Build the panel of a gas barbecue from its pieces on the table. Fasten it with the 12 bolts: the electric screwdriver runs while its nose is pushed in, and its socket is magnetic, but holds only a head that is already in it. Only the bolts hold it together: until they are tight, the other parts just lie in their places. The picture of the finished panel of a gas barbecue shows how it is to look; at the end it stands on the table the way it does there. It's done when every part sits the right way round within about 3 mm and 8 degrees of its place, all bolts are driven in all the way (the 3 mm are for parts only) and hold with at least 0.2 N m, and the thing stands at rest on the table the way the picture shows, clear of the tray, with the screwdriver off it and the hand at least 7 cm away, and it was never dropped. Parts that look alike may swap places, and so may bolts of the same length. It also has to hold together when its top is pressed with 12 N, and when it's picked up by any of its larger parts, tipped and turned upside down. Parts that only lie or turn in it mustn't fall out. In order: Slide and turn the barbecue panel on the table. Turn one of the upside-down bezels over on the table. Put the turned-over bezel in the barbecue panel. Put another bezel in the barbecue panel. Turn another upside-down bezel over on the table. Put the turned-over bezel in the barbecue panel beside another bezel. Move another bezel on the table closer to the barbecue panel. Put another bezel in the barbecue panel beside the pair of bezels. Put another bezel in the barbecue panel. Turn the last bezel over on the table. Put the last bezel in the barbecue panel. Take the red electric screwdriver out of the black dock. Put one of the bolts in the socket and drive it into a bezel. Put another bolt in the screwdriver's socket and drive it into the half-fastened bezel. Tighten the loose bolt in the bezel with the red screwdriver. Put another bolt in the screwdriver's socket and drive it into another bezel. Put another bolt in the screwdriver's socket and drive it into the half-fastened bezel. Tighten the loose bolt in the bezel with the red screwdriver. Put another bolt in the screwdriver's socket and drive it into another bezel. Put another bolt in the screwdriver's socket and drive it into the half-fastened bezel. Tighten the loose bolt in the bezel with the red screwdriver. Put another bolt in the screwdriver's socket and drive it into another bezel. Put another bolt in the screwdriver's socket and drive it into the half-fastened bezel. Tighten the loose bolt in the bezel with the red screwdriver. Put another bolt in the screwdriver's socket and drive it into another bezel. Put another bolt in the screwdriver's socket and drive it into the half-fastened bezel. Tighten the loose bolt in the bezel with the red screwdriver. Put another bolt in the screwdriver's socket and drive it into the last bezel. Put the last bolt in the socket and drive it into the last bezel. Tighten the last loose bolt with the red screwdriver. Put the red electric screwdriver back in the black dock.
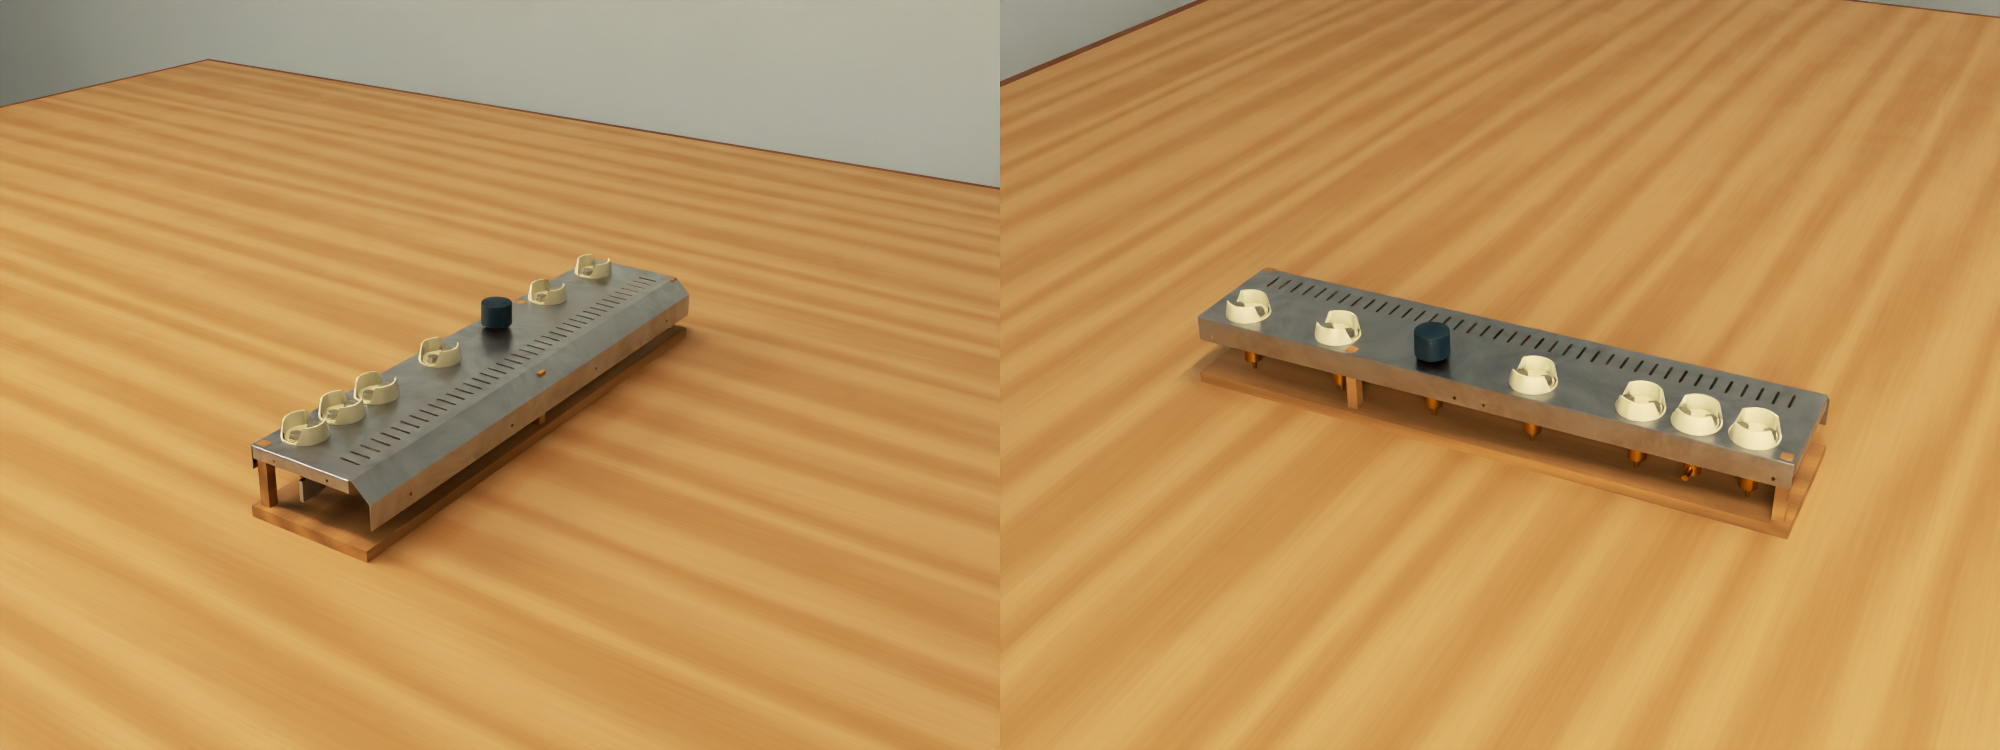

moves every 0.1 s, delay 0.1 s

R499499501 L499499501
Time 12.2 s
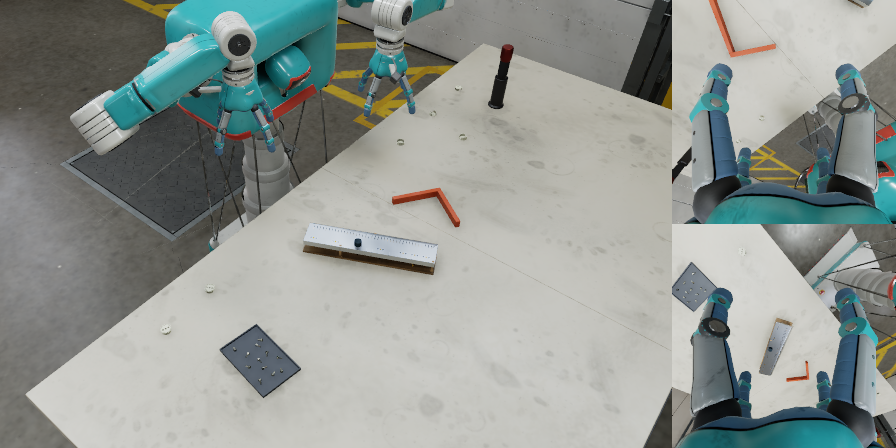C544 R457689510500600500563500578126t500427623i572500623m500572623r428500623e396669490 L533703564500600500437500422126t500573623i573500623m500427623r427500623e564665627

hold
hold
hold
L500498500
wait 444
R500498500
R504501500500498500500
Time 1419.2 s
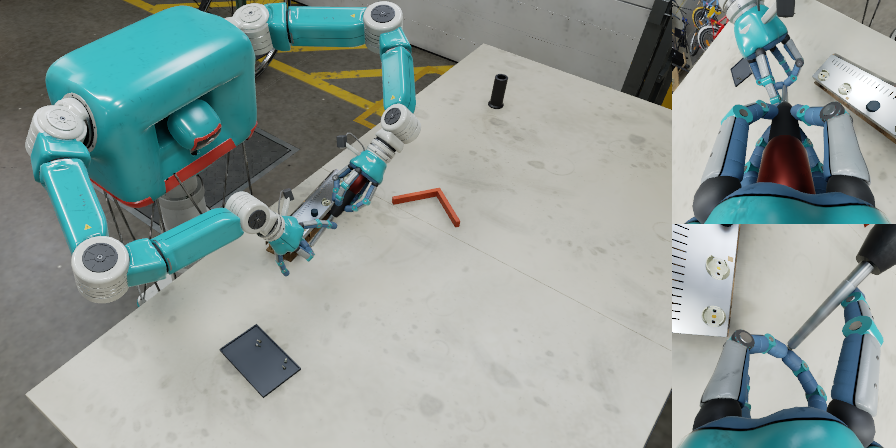C544 R489753489554579529547500412000t500495610i576500621m500506610r424500622e401706432 L507732505441562449427486567022t500519621i518500622m500483621r482500621e531678601

L496502498t501478487i468501478m504529480r531501477
L497501498t501478487i468501478m504529480r531501477
L498499497t501478487i468501478m504529480r532501477
L499499498509490508500t501478487i468501478m504529480r532501477
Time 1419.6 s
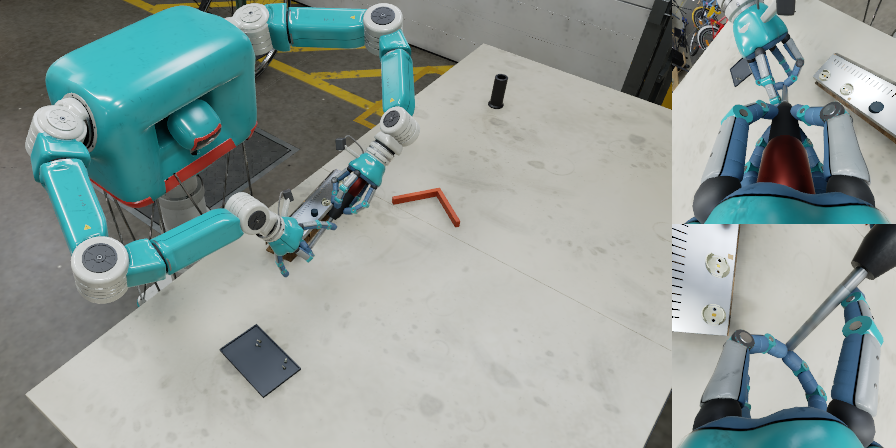C544 R489754489554579529547500412000t500495610i576500621m500507610r424500622e401706432 L507733504441562449427486567022t500519621i518500622m500483621r482500621e531678600

L498499499520477518500t501478487i469501478m504529480r532501477
L498499499527469523500t501478487i469501478m504529480r532501477e498483495
Re501499501 L498498500529467525500t501478487i469501478m504529480r532501477
L499498500529466526500t501478487i469501478m504529480r532501477e497481493
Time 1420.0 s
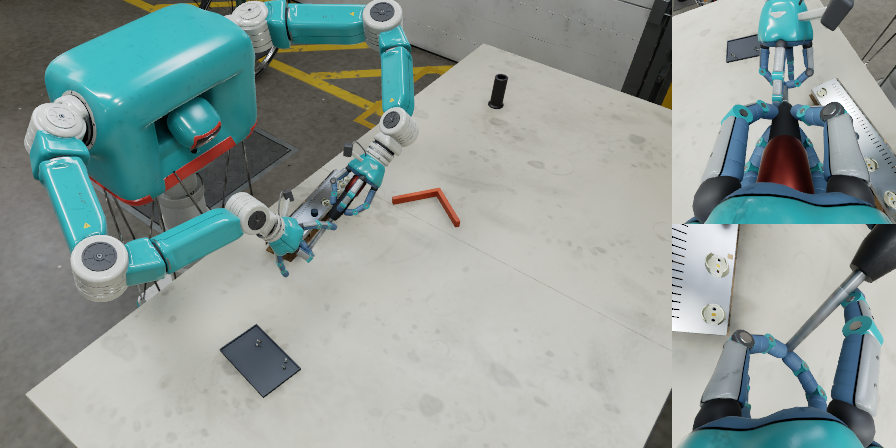C544 R489753489554579528547500412000t500495610i576500621m500507610r424500622e401706433 L507733503442562448419449530022t500519621i518500622m500483621r482500621e531675599

L499501500529467526500t501478487i469501478m504529480r532501477
L500496499520476517500t501478487i469501478m504529480r532501477
L499498501509489507500t501478487i469501478m504529480r532501477
Lt501478487i469501478m504529480r532501477
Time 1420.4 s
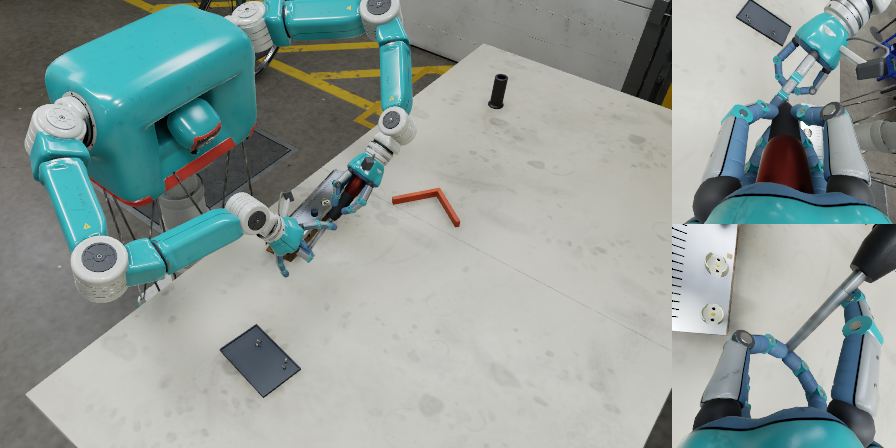C544 R489754489554579529547500412000t500496610i576500621m500507610r424500622e401706432 L507734504443563448437425479022t500519621i518500622m500483621r482500621e529668596

Lt501478487i469501478m504529480r532501477
Lt501478487i469501478m504529480r532501477
Lt501478487i469501478m504529480r532501477
Lt501478487i469501478m504529480r532501477
L499498499495504496500t501478487i469501478m504529480r532501477
L499498499487513489500t501478487i469501478m504529480r532501477
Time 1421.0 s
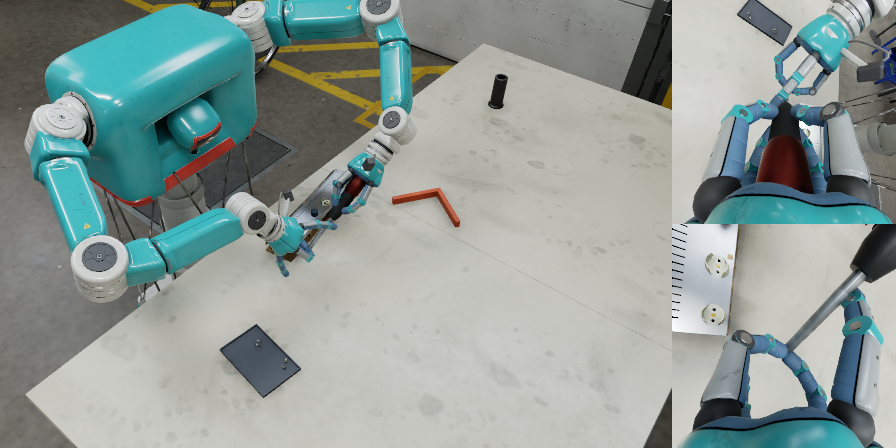C544 R489754489554579529547500412000t500496610i576500621m500507610r424500622e401706433 L507734504443563448438425478022t500519621i518500622m500483621r482500621e529667596

L499498500485516487500t501479487i469501478m504529480r532501477
L499498500491509492500t501478487i469501478m504529480r532501477
Lt501478487i469501478m504529480r532501477
L499499500499500499500t501478487i469501478m504529480r532501477
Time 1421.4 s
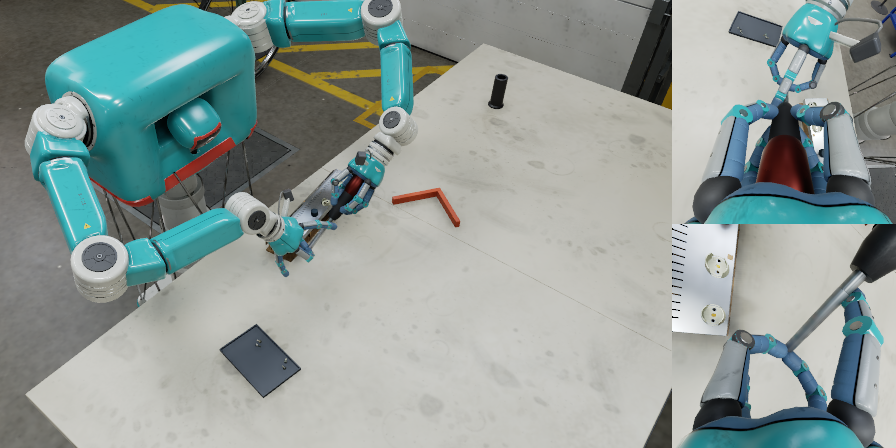C544 R489754489554579529547500412000t500496610i576500621m500507610r424500622e401706432 L507734504442563448426432501022t500519621i518500622m500483621r482500621e530670597

L499499500t501478487i469501478m504529480r532501477
Lt501478487i469501478m504529480r532501477
Lt501478487i469501478m504529480r532501477
R500498502t500505497m500490492 Lt501478487i469501478m504529480r532501477
Rt500502499m500496497 Lt501478487i469501478m504529480r532501477
R500498502500500500500t500499500m500501500 Lt501479487i469501478m504529480r532501477
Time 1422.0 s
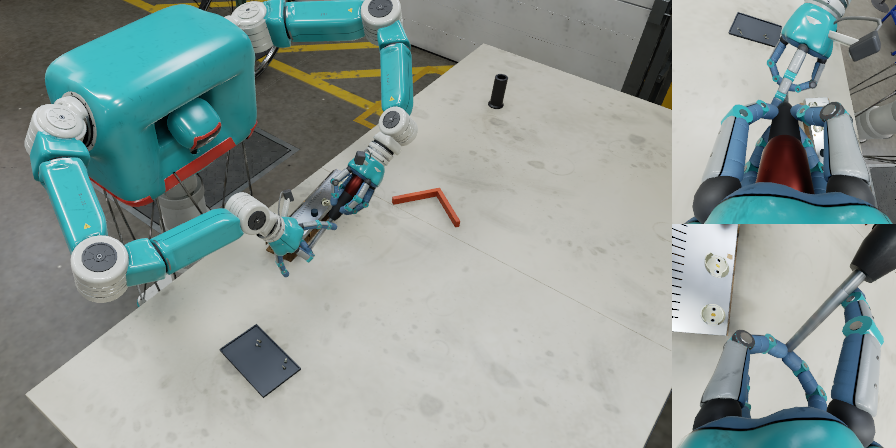C544 R489754489554579529547500412000t500496610i576500621m500507610r424500622e401706432 L507734504442563448426433501022t500519621i518500622m500483621r482500621e530670597

Rt500498500m500502500 Lt501479487i469501478m504529480r532501477
Rt500496500m500503500 Lt501478487i469501478m504529480r532501477
Rt500496500m500503500 Lt501478487i469501478m504529480r532501477
Rt500496500i501500499r499500499 Lt501478487i469501478m504529480r532501477
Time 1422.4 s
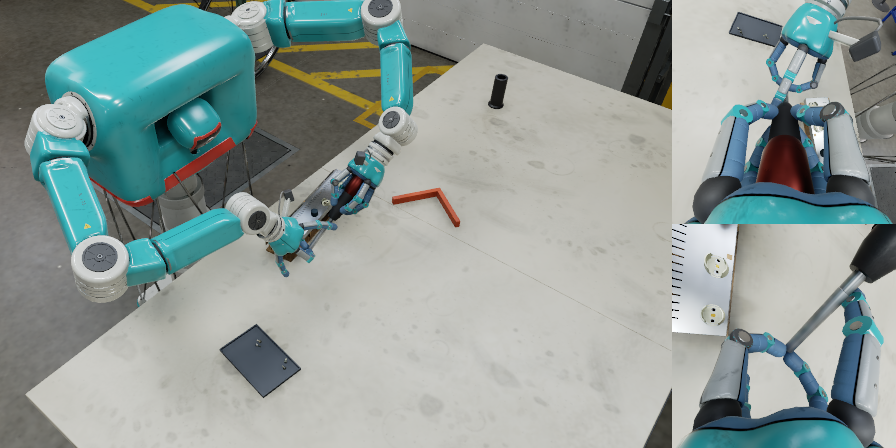C544 R489754489554579529546500411003t500493610i576500621m500509610r424500622e401706433 L507734504442563448426433501022t500519621i518500622m500483621r482500621e530670597

Ri502500499m500501500 L499498500t501479487i469501478m504529480r532501477
Lt501478487i469501478m504529480r532501477
Rm500499500r499500500 L500497501t501478487i469501478m504529480r532501477
L501496502t501478487i469501478m504529480r532501477
Ri501500500 L504492505t501478487i469501478m504529480r532501477
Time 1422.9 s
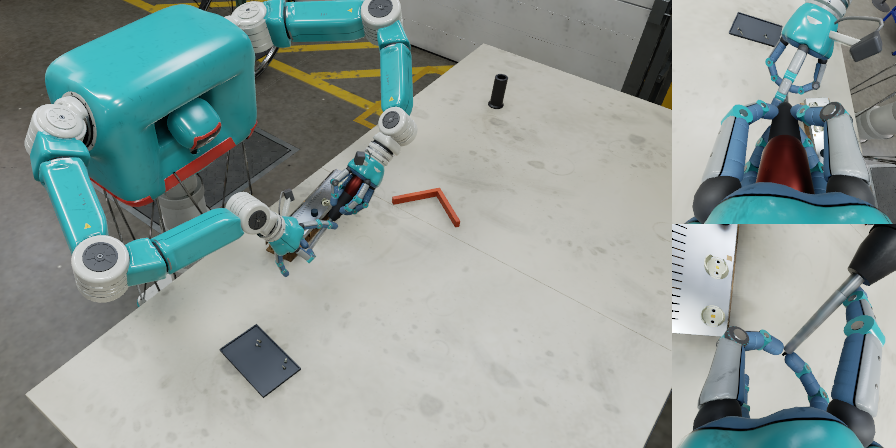C544 R489754489554579529546500411007t500490610i577500621m500511610r423500621e401706433 L507734504442563447426433501022t500519621i518500622m500483621r482500621e530670597

L508487508t501478487i469501478m504529480r532501477
L510485510t501478487i469501478m504529480r532501477
L510485510t501478487i469501478m504529480r532501477
L506490507t501478487i469501478m504529480r532501477
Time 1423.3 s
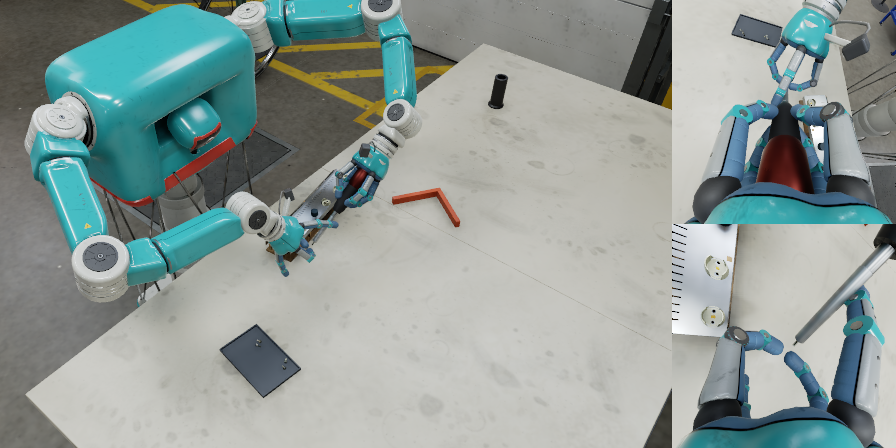C544 R489754489554579529546500411007t500490610i579500620m500510610r423500621e401706433 L510730506443563447426433501022t500519621i518500622m500483621r482500621e530669601

Lt501478487i469501478m504529480r532501477
Ri499500501 Lt501478487i469501478m504529480r532501477
Ri498500501 Lt501478487i469501478m504529480r532501477
Ri499500500 Lt501479487i469501478m504529480r532501477
Lt501479487i469501478m504529480r532501477
Ri499500500 Lt501478487i469501478m504529480r532501477
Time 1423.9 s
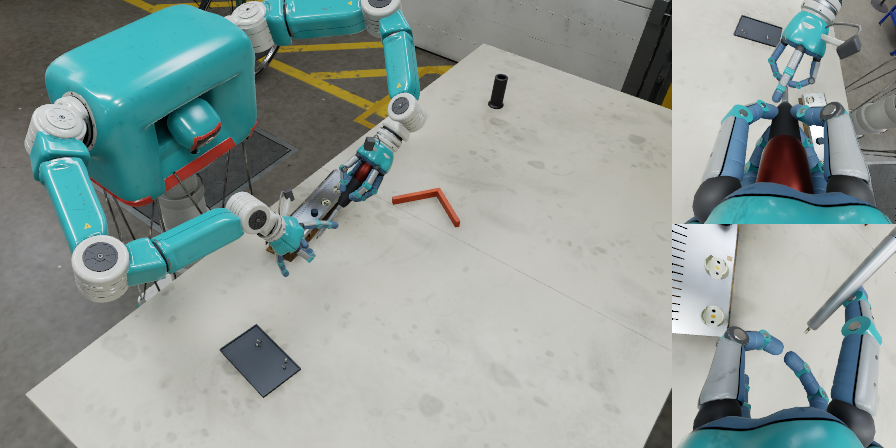C544 R489754489554579529547500411007t500490610i578500621m500510610r423500621e401706433 L512728508442563447426433501022t500519621i518500622m500483621r482500621e530668603

Ri498500500 Lt501478487i469501478m504529480r532501477
Lt501478487i469501478m504529480r532501477
Lt501478487i469501478m504529480r532501477
Ri498500501 Lt501478487i469501478m504529480r532501477
Ri500500501 Lt501478487i469501478m504529480r532501477
Lt501479487i469501478m504529480r532501477
Ri499500501 Lt501479487i469501478m504529480r532501477
Ri499500500 Lt501478487i469501478m504529480r532501477
Lt501478487i469501478m504529480r532501477
Lt501478487i469501478m504529480r532501477
Ri501500500 Lt501479487i469501478m504529480r532501477
Lt501479487i469501478m504529480r532501477
Lt501478487i469501478m504529480r532501477
Lt501478487i469501478m504529480r532501477
Lt501479487i469501478m504529480r532501477
Lt501479487i469501478m504529480r532501477
Lt501478487i469501478m504529480r532501477
Lt501478487i469501478m504529480r532501477
Lt501479487i469501478m504529480r532501477
Lt501479487i469501478m504529480r532501477
Lt501478487i469501478m504529480r532501477
Lt501478487i469501478m504529480r532501477
Lt501479487i469501478m504529480r532501477
Ri500500499 Lt501479487i469501478m504529480r532501477
Lt501478487i469501478m504529480r532501477
Lt501478487i469501478m504529480r532501477
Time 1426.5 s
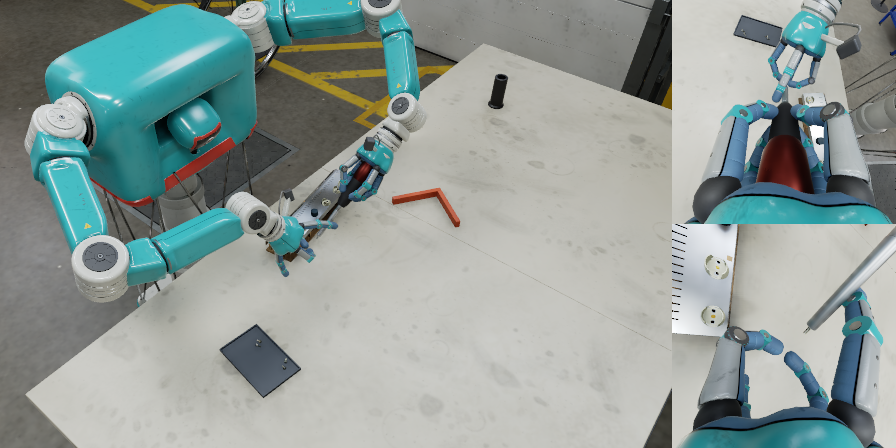C544 R489754489554579529547500411007t500490610i577500621m500510610r423500621e401706433 L512728508442563447426433501022t500519621i518500622m500483621r482500621e530668603

Lt501479487i469501478m504529480r532501477
Ri499500501 Lt501479487i469501478m504529480r532501477
Lt501478487i469501478m504529480r532501477
Lt501478487i469501478m504529480r532501477
Ri501500500 Lt501479487i469501478m504529480r532501477
Ri501500500 Lt501479487i469501478m504529480r532501477
Lt501479487i469501478m504529480r532501477
Lt501478487i469501478m504529480r532501477
Lt501478487i469501478m504529480r532501477
Lt501479487i469501478m504529480r532501477
Lt501479487i469501478m504529480r532501477
Ri499500500 Lt501479487i469501478m504529480r532501477
Lt501479487i469501478m504529480r532501477
Lt501479487i469501478m504529480r532501477
Lt501478487i469501478m504529480r532501477
Lt501478487i469501478m504529480r532501477
Lt501479487i469501478m504529480r532501477
Lt501479487i469501478m504529480r532501477
Lt501479487i469501478m504529480r532501477
Lt501479487i469501478m504529480r532501477
Lt501479487i469501478m504529480r532501477
Ri500500501 Lt501479487i469501478m504529480r532501477
Lt501479487i469501478m504529480r532501477
Lt501479487i469501478m504529480r532501477
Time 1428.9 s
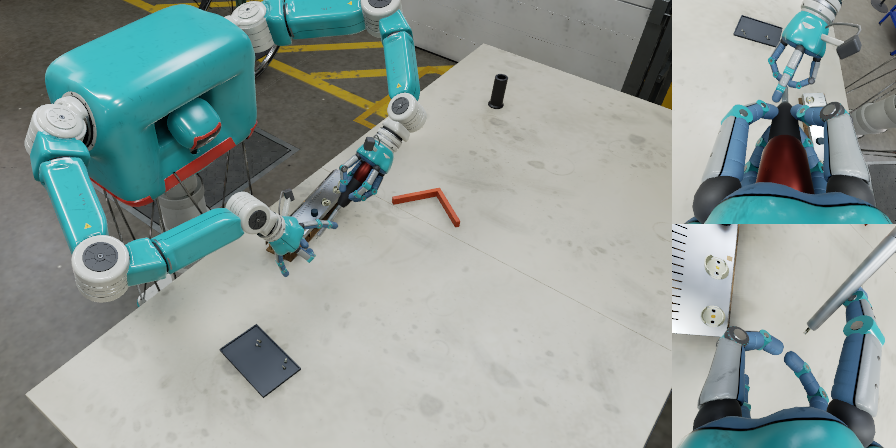C544 R489754489554579529547500411007t500490610i578500621m500510610r423500621e401706433 L512728508442563447426433501022t500519621i518500622m500483621r482500621e530668603

Ri501500500 Lt501479487i469501478m504529480r532501477
Lt501479487i469501478m504529480r532501477
Lt501479487i469501478m504529480r532501477
Ri499500500 Lt501479487i469501478m504529480r532501477
Ri498500500 Lt501479487i469501478m504529480r532501477
Lt501479487i469501478m504529480r532501477
Lt501479487i469501478m504529480r532501477
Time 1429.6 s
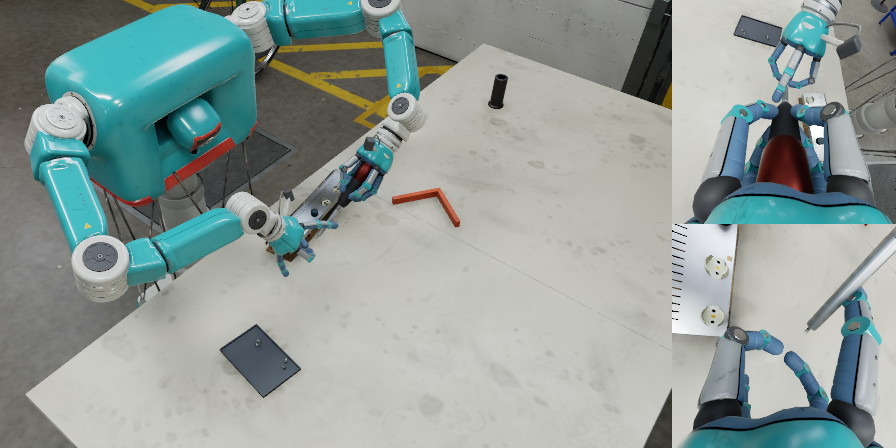C544 R489754489554579529547500411007t500490610i577500621m500510610r423500621e401706433 L512728508442563447426433501022t500519621i518500622m500483621r482500621e530668603

Ri499500500 Lt501479487i469501478m504529480r532501477
Lt501479487i469501478m504529480r532501477
Ri499500500 Lt501479487i469501478m504529480r532501477
Lt501479487i469501478m504529480r532501477
Lt501479487i469501478m504529480r532501477
Ri499500500 Lt501479487i469501478m504529480r532501477
Lt501479487i469501478m504529480r532501477
Lt501479487i469501478m504529480r532501477
Ri501500500 Lt501479487i469501478m504529480r532501477
Lt501479487i469501478m504529480r532501477
Lt501479487i469501478m504529480r532501477
Ri499500501 Lt501479487i469501478m504529480r532501477
Ri500500501 Lt501479487i469501478m504529480r532501477
Lt501479487i469501478m504529480r532501477
Lt501479487i469501478m504529480r532501476
Ri500500499 Lt501479487i469501478m504529480r532501476
Ri499500500 Lt501479487i469501478m504529480r532501477
Ri500500499 Lt501479487i469501478m504529480r532501477
Lt501479487i469501478m504529480r532501477
Lt501479487i469501478m504529480r532501476
Lt501479487i469501478m504529480r532501476
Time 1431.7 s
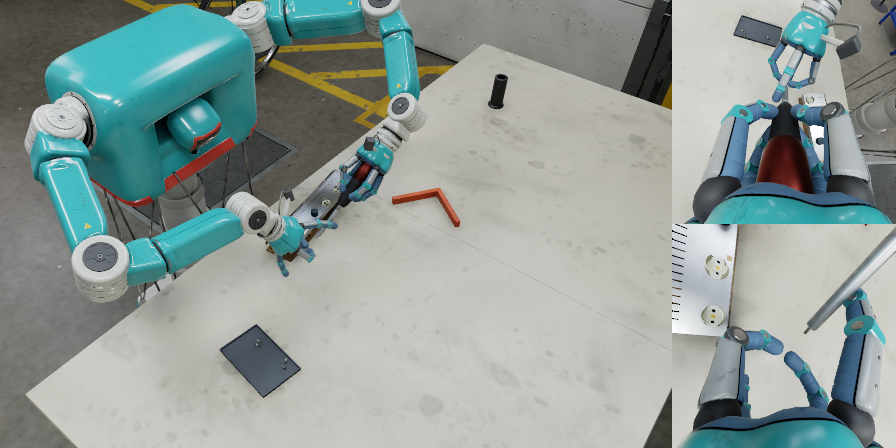C544 R489754489554579529547500411007t500490610i577500620m500510610r423500621e401706433 L512728508442563447426433501022t500519621i518500622m500483621r482500621e530668603

Ri499500501 Lt501479487i469501478m504529480r532501477
Lt501479487i469501478m504529480r532501477
Lt501479487i469501478m504529480r532501477
Ri500500501 Lt501479487i469501478m504529480r532501476
Lt501479487i469501478m504529480r532501476
Lt501479487i469501478m504529480r532501476
Ri499500500 Lt501479487i469501478m504529480r532501477
Ri498500500 Lt501479487i469501478m504529480r532501477
Lt501479487i469501478m504529480r532501476
Ri500500499 Lt501479487i469501478m504529480r532501476
R498498500i501500499 L500497501t501479487i469501478m504529480r532501476
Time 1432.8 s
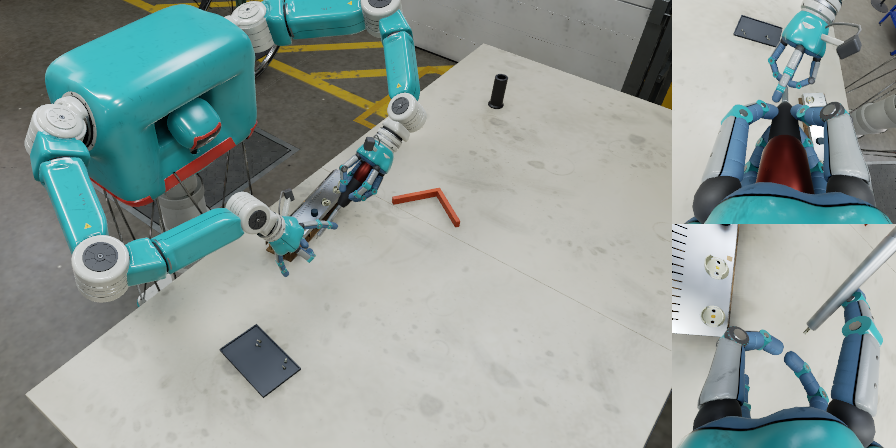C544 R489754489554579529547500411007t500490610i576500621m500510610r423500621e401706433 L512728508442563447426433501022t500519621i518500622m500483621r482500621e530668603

R496497498500500500500 L501495503t501479487i469501478m504529480r532501477
R494496495501502501500 L503492506500500498500t501479487i469501478m504529480r532501477e498492504
R491495492504506503500 L503489510500502495500t501479487i469501478m504529480r532501476
R489495488507512506500i507500497r493500496 L502487515500505491500t501479487i469501478m504529480r532501476
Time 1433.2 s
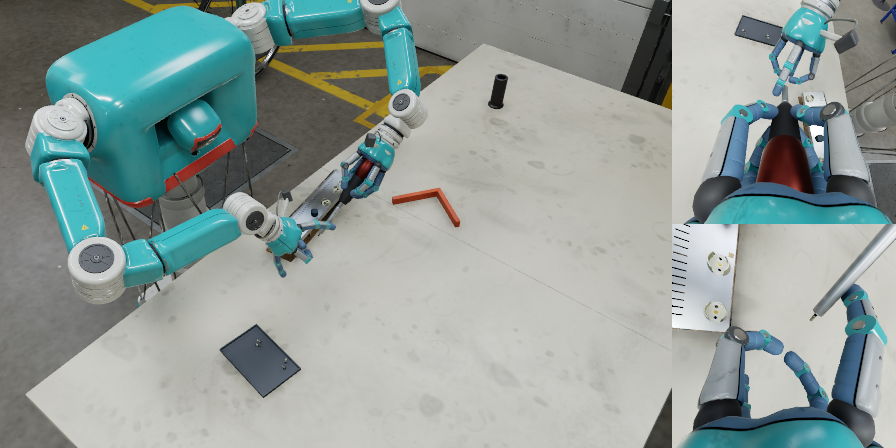C544 R487753488553580529544502410007t500490610i577500620m500510610r423500621e400706432 L513726510444564448424435502022t500519621i518500622m500483621r482500621e530666604

R491495486511519509500t500499501i510500495m500501501r488500493 L498485519501508486500t501479487i469501478m504529480r532501476
R492498485514525512500i514500492r486500491 L494488522503511482500t501479487i469501478m504529480r532501477
R493499484516528514500i512500492r489500492 L491489521503513480500t501479487i469501478m504529480r532501477
R493500484517530514500t500500501i509500493r491500493 L489491521504515480500t501479487i469501478m504529480r532501477e490471503
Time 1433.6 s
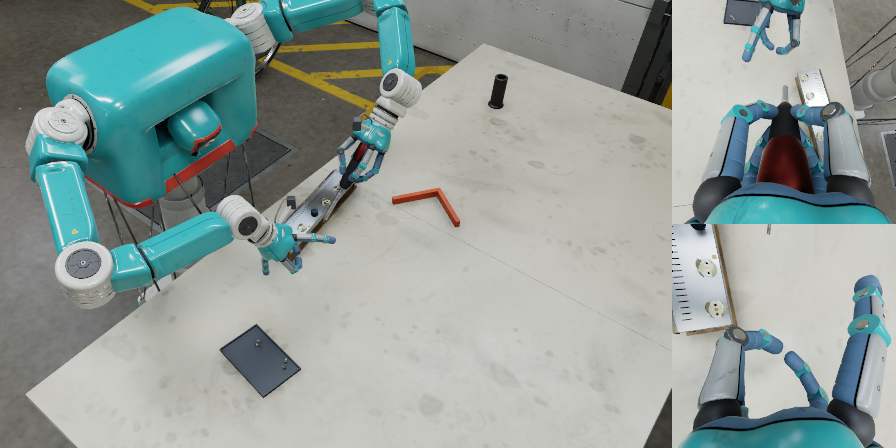C544 R484752481550583527513524404008t500489611i589500614m500510611r411500614e396707430 L512722518453577457413453512022t500519621i518500622m500483621r482500621e527657608

R492501485516531514500i506500495r494500495 L488494521505516480500t501479487i469501478m504529480r532501476
R492502485515532514500 L486497521506516480500t501479487i469501478m504529480r532501476
R493502486515532514500 L486500521507517481500t501479487i469501478m504529480r532501477
R494501486514532514500t500501500m500499501 L486500520508517482500t501479487i469501478m504529480r532501477
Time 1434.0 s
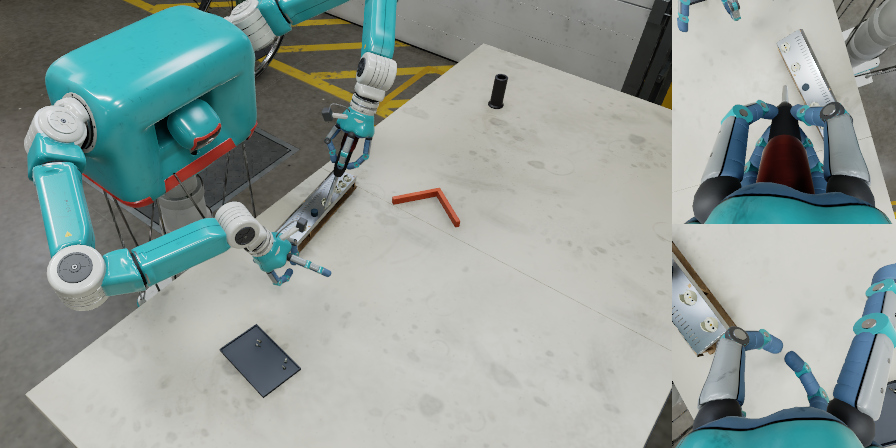C544 R480753474544586525462543419008t500489611i596500608m500510611r404500609e392708429 L507721528470591473407479531022t500519621i518500622m500483621r482500621e523645609

R494500485513533514500 L485502519508517483500t501479487i469501478m504529480r532501477
R494501485513533514500m500499500 L485504518509517485500t501479487i469501478m504529480r532501476e489481485
R494502485512533513500 L486506516509516487500t501479487i469501478m504529480r532501476
R493502485512534513500 L489506513508513489500t501479487i469501478m504529480r532501477
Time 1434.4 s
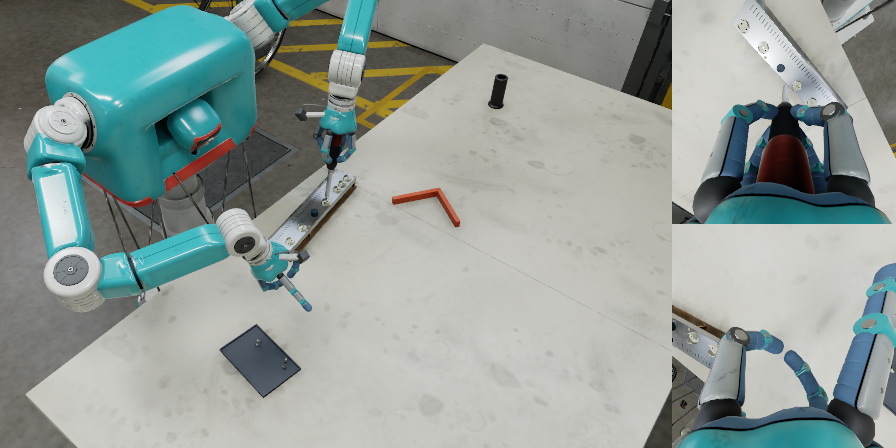C544 R478755467537590523420544458006t500490611i597500608m500510612r404500608e391709429 L501723536489599490415496553022t500519621i518500622m500483621r482500621e518637605

R493503485511534513500 L492504510506509493500t501479487i469501478m504529480r532501477
R494503485510534513500t500501500 L495501507503505496500t501479487i469501478m504529480r532501477
R493504485510535512500 Lt501479487i469501478m504529480r532501476
R493503485509535512500 Lt501479487i469501478m504529480r532501476
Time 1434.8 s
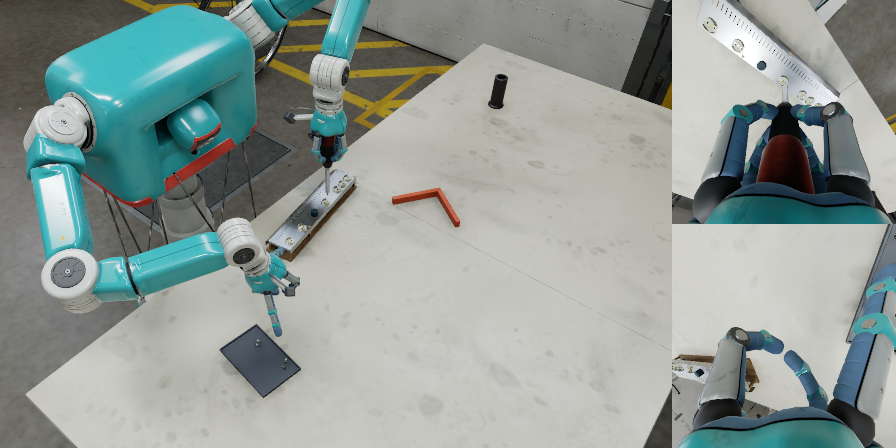C544 R475757461530593521405528511006t500490611i597500608m500510611r404500608e390710429 L499726540498600498422499562022t500519621i518500622m500483621r482500621e516634600

R492504485508535512500 Lt501479487i469501478m504529480r532501477
R493504486508535512500 Lt501479487i469501478m504529480r532501477
R493504485507535512500 Lt501479487i469501478m504529480r532501477
R494503485507536511500 Lt501479487i469501478m504529480r532501476
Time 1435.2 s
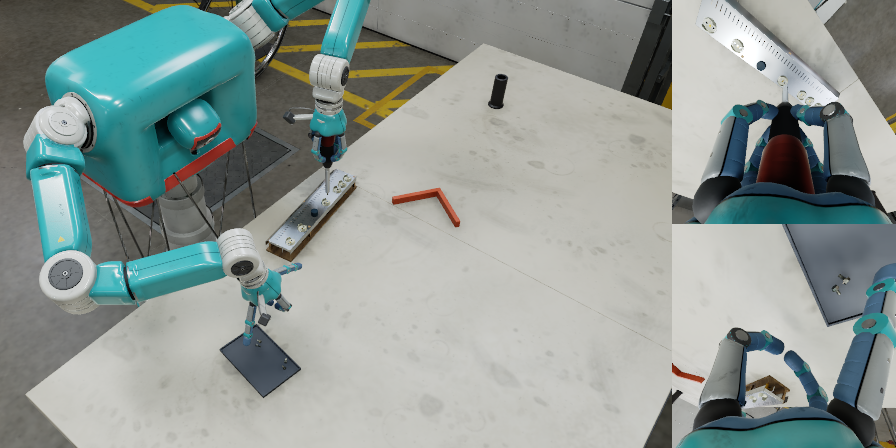C544 R472760454523596519421507561005t500491611i597500608m500510611r404500608e389711429 L499726540498600498422499562022t500519621i518500622m500483621r482500621e516634600

R494504485506536511500 Lt501479487i469501478m504529480r532501476
R493504485505536511500m500499500 Lt501479487i469501478m504529480r532501477
R493504485504536511500 Lt501479487i469501478m504529480r532501477
R493505485504536511500 Lt501479487i469501478m504529480r532501477
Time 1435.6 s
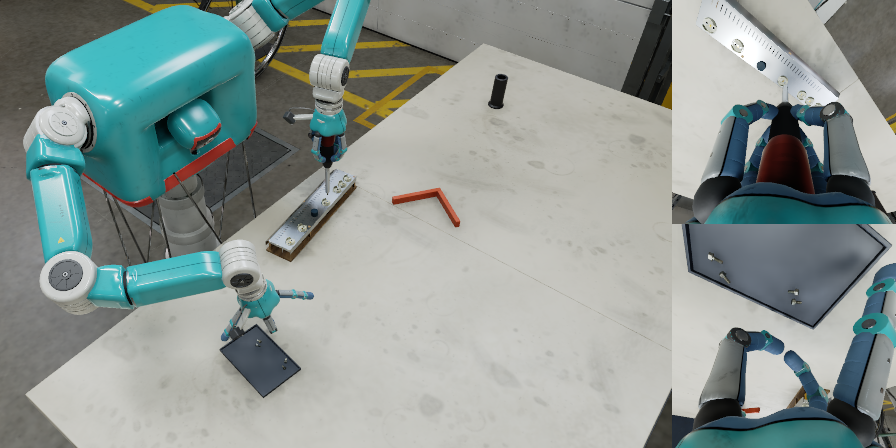C544 R469762447516597516465490593005t500491611i597500608m500509611r404500608e389712429 L499726540498600498422499562022t500519621i518500622m500483621r482500621e516634600

R493506485503536510500 Lt501479487i469501478m504529480r532501477
R493506486502535509500 Lt501479487i469501478m504529480r532501477
R494505487502532508500 Lt501479487i469501478m504529480r532501477
R495504489501527507500 Lt501479487i469501478m504529480r532501477
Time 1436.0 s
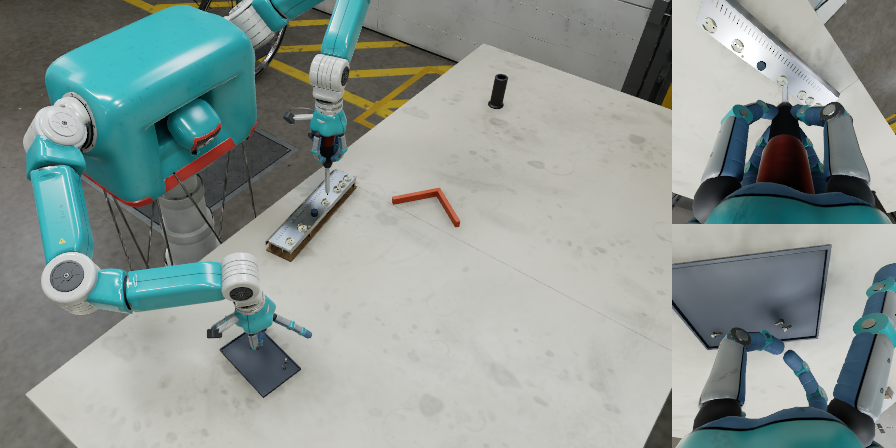C544 R466766440509599514520485597004t500491611i597500608m500509611r404500608e389713430 L499726540498600498422499562022t500519621i518500622m500483621r482500621e516634600

R497502493500519505500 Lt501479487i469501478m504529480r532501477
R498500496500511503500 Lt501479487i469501478m504529480r532501477
Lt501479487i469501478m504529480r532501477
R499499500500501500500 Lt501479487i469501478m504529480r532501477
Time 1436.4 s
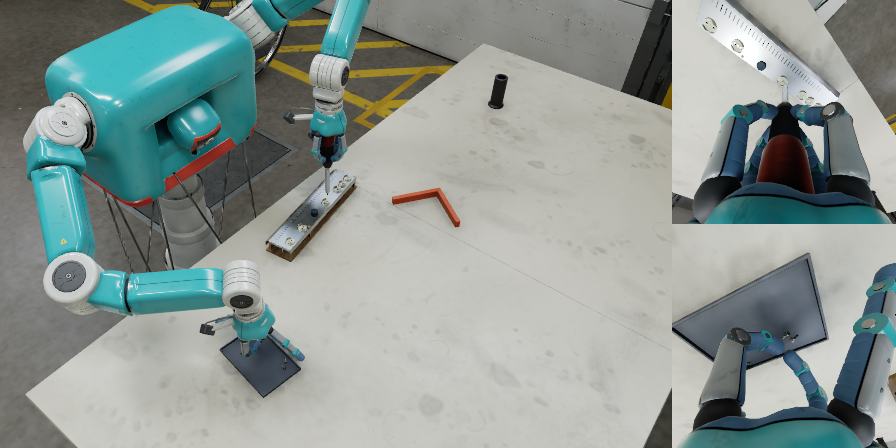C544 R465767437506599512544486589004t500491611i597500608m500509611r404500608e389713430 L499726540498600498422499562022t500519621i518500622m500483621r482500621e516634600

Lt501479487i469501478m504529480r532501477
R499498501 Lt501479487i469501478m504529480r532501477
Lt501479487i469501478m504529480r532501477
Lt501479487i469501478m504529480r532501477
Lt501479487i469501478m504529480r532501477
Lt501479487i469501478m504529480r532501477
Lt501479487i469501478m504529480r532501477
Lt501479487i469501478m504529480r532501477
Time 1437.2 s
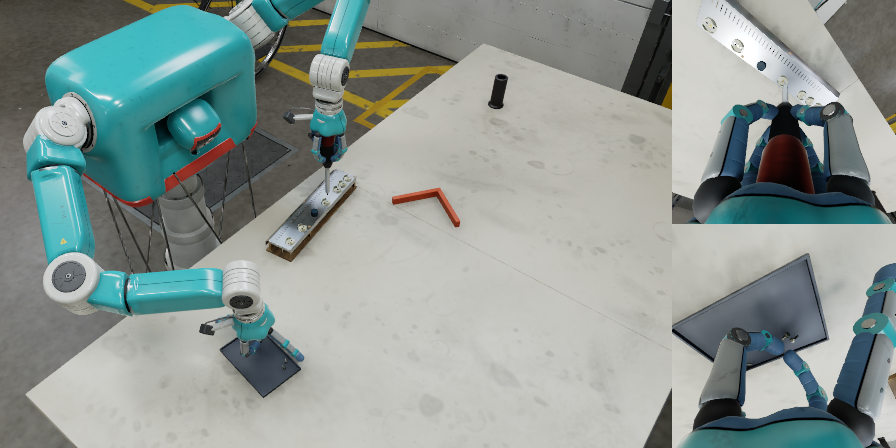C544 R465767437506599512544486589004t500491611i597500608m500509611r404500608e389714430 L499726540498600498422499562022t500519621i518500622m500483621r482500621e516634600

Lt501479487i469501478m504529480r532501477
Lt501479487i469501478m504529480r532501477
Lt501479487i469501478m504529480r532501477
Lt501479487i469501478m504529480r532501477
Lt501479487i469501478m504529480r532501477
Lt501479487i469501478m504529480r532501477
Lt501479487i469501478m504529480r532501477
Lt501479487i469501478m504529480r532501477
Lt501479487i469501478m504529480r532501477
Lt501479487i469501478m504529480r532501477
Lt501479487i469501478m504529480r532501477
Lt501479487i469501478m504529480r532501477
Lt501479487i469501478m504529480r532501477
Lt501479487i469501478m504529480r532501477
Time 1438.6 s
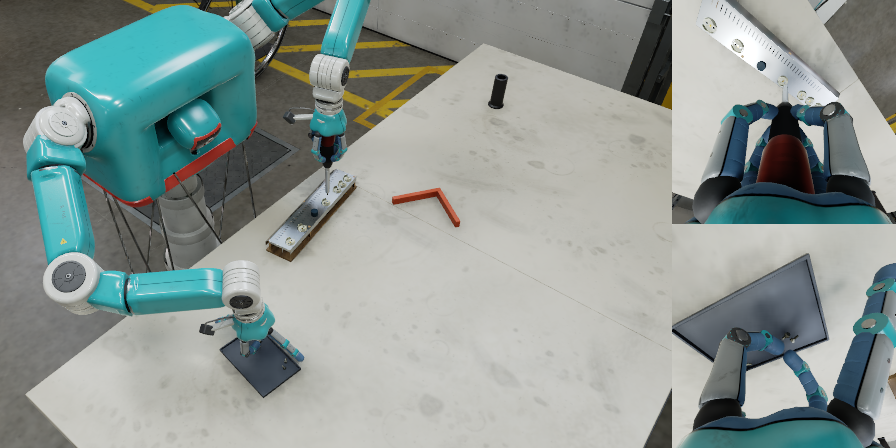C544 R465767437506599512544486589004t500491611i597500608m500509611r404500608e389714430 L499726540498600498422499562022t500519621i518500622m500483621r482500621e516634600

Lt501479487i469501478m504529480r532501477
Lt501479487i469501478m504529480r532501477
Lt501479487i469501478m504529480r532501477
Lt501479487i469501478m504529480r532501477
Lt501479487i469501478m504529480r532501477
Lt501479487i469501478m504529480r532501477
Lt501479487i469501478m504529480r532501477
Lt501479487i469501478m504529480r532501477
Lt501479487i469501478m504529480r532501477
Lt501479487i469501478m504529480r532501477
Lt501479487i469501478m504529480r532501477
Lt501479487i469501478m504529480r532501477
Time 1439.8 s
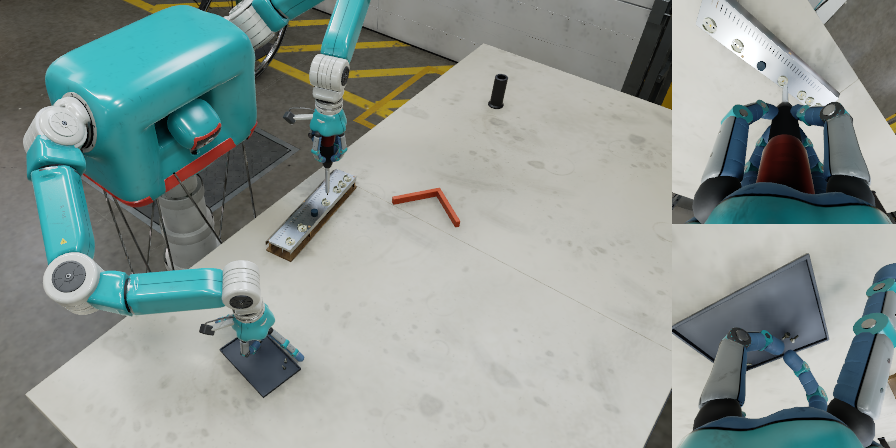C544 R465767437506599512544486589004t500491611i597500608m500509611r404500608e389714430 L499726540498600498422499562022t500519621i518500622m500483621r482500621e516634600

Lt501479487i469501478m504529480r532501477
Lt501479487i469501478m504529480r532501477
Lt501479487i469501478m504529480r532501477
Lt501479487i469501478m504529480r532501477
Lt501479487i469501478m504529480r532501477
Lt501479487i469501478m504529480r532501477
Lt501479487i469501478m504529480r532501477
Lt501479487i469501478m504529480r532501477
Lt501479487i469501478m504529480r532501477
Lt501479487i468501478m504529480r532501477
Lt501479487i468501478m504529480r532501477
Lt501479487i469501478m504529480r532501477
Lt501479487i468501478m504529480r532501477
Lt501479487i468501478m504529480r532501477
